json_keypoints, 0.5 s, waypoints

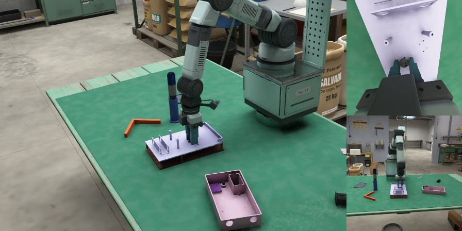R 440 11 51, 1 -3 -100, -7 -100 3, 27. Camera 1069 1182 854, -38 -80 -46, -88 46 -8
{"arm": {"points": [438.6, 14.6, 171.4, 441.4, 35.0, 50.8, 438.1, -12.2, 52.0]}}

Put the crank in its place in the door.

{"arm": {"points": [438.4, 13.9, 173.4, 441.5, 33.0, 53.0, 438.1, -10.2, 53.8]}}
